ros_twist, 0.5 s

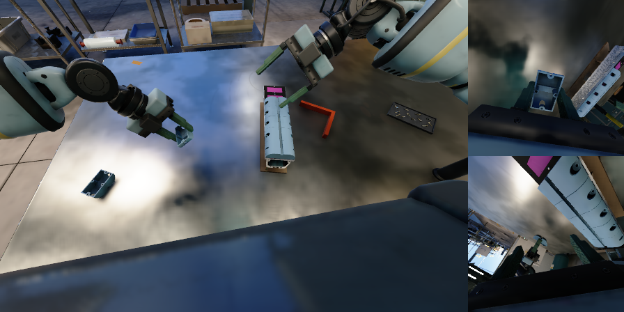R 549 -171 946, 0 72 -69, -71 -49 -51, 93. L 519 86 851, 0 -55 -84, 16 -83 54, 43. Base. Camera 210 -11 1199, 51 -9 -85, -17 -99 0

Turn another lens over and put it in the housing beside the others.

right_twist: {linear: {x: 0.018, y: 0.076, z: 0.031}, angular: {x: 0.71, y: 0.38, z: -0.27}}
right_gripper: {position: 0.097}
left_twist: {linear: {x: 0.038, y: -0.127, z: 0.074}, angular: {x: -1.09, y: -0.43, z: -0.36}}
left_gripper: {position: 0.033}
cmd_vel: {linear: {x: 0.000, y: 0.000}, angular: {z: 0.000}}
